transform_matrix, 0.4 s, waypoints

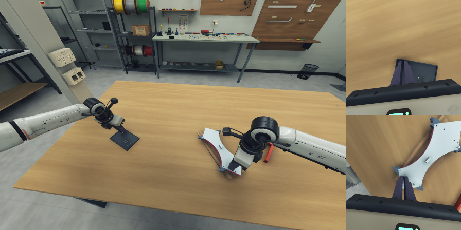R 362 -264 50, 0 -1 -100, 77 -63 1, 6. L 590 303 18, 28 -7 -96, -24 -97 0, 8. Base. Head 0 44. Camera 151 0 569, 72 0 -69, 0 -100 0
right matrix: 0.633 0.774 0.004 0.362 0.774 -0.633 -0.008 -0.264 -0.003 0.008 -1.000 0.050; gripper: 0.006
left matrix: 0.928 -0.245 0.281 0.590 -0.234 -0.970 -0.070 0.303 0.289 -0.001 -0.957 0.018; gripper: 0.008
base: 0.000 0.000 0.000
head: -0.002 0.766

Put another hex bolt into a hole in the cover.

right matrix: 0.633 0.774 0.004 0.362 0.774 -0.633 -0.008 -0.264 -0.003 0.008 -1.000 0.049; gripper: 0.021
left matrix: 0.928 -0.245 0.281 0.590 -0.234 -0.970 -0.070 0.303 0.289 -0.001 -0.957 0.013; gripper: 0.000
